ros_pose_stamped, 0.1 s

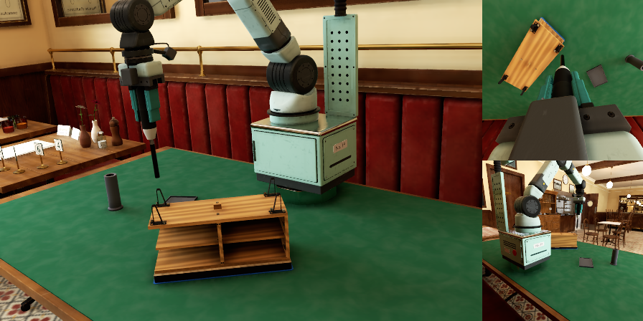R 520 -64 357, -1 1 -100, 14 -99 -1, 33. Camera 1178 846 573, -69 -66 -30, -67 74 -8
pose: {position: {x: 0.5200, y: -0.0635, z: 0.3573}, orientation: {x: -0.998, y: -0.070, z: 0.006, w: 0.006}}
gripper: {position: 0.0330}

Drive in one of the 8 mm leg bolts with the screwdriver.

pose: {position: {x: 0.5226, y: -0.0275, z: 0.3393}, orientation: {x: -0.994, y: -0.114, z: 0.004, w: 0.002}}
gripper: {position: 0.0004}
